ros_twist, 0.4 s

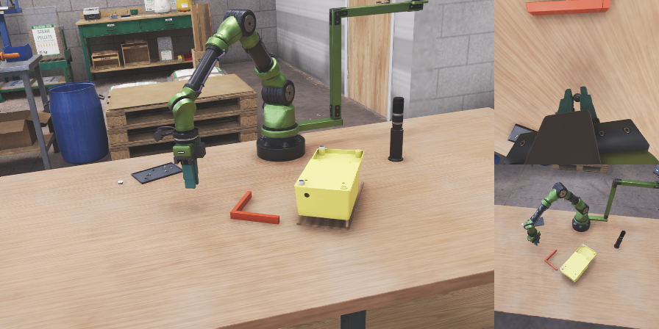R 288 -339 68, 0 0 -100, 91 -42 0, 16. Camera 1510 -410 604, -91 17 -38, 21 97 -7

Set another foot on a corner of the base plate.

twist: {linear: {x: 0.126, y: 0.106, z: 0.156}, angular: {x: -0.01, y: 0.00, z: -0.03}}
gripper: {position: 0.013}
